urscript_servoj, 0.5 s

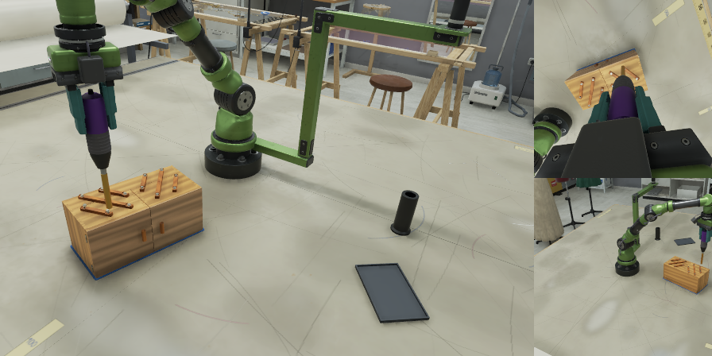R joints 15 35 44 53 -65 121 -87, 485 58 1071, 1 2 -100, 90 -43 0, 37. Camera 879 607 1348, -75 -42 -51, -52 85 6
servoj([0.2658, 0.6184, 0.7635, 0.9299, -1.1294, 2.1155, -1.5248])
rq_move(155)

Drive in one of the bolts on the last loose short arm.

servoj([0.3056, 0.6056, 0.7717, 0.9720, -1.1014, 2.0759, -1.5179])
rq_move(182)
